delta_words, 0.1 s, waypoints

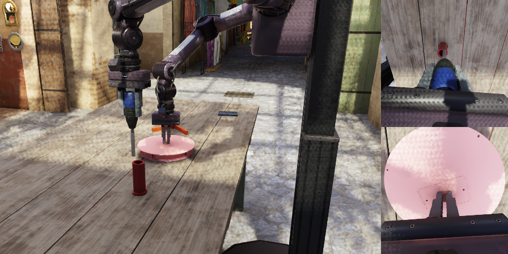R -96 460 1293, 0 100 0, -100 0 2, 7. L -170 245 934, 0 100 0, -94 0 34, 37. Base. Camera 1273, 0 30 96, 100 -1 0

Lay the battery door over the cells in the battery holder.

R right 1 near 1 tipaway 0 open 15 L up 1 close 37 B500500500
